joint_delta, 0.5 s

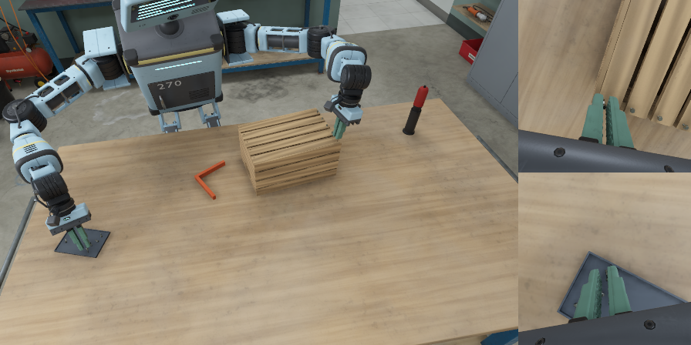R joints 103 61 -85 82 78 -51 12, 637 -426 36, 45 10 -89, 21 -98 0, 10. L joints 129 56 -92 68 101 -94 -72, 587 449 193, 2 -14 -99, -100 -9 0, 6. Torso joints 362. Base. Camera 1342 -26 931, -66 17 -73, 30 95 -4

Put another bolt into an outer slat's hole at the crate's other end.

R500500500501499499502501 L493503500504499507499494 B500500500
